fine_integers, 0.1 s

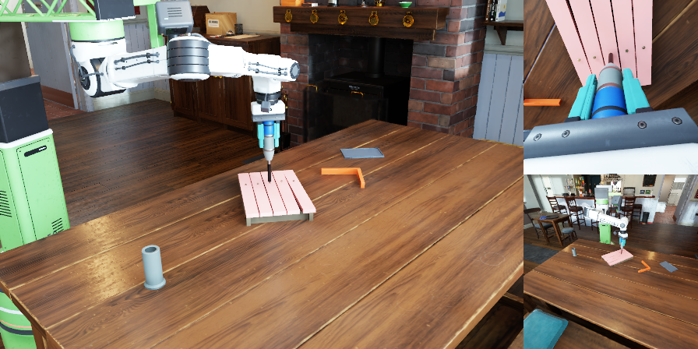R 734 220 170, 0 0 -100, -85 -52 0, 35. Base. Camera 1328 -1084 625, -40 84 -36, 91 42 -3
73359,22031,16969,27380,-15377,3,3483,0,0,0

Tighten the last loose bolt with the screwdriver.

74288,22542,17610,27405,-15394,-37,5,-1,-5,-4
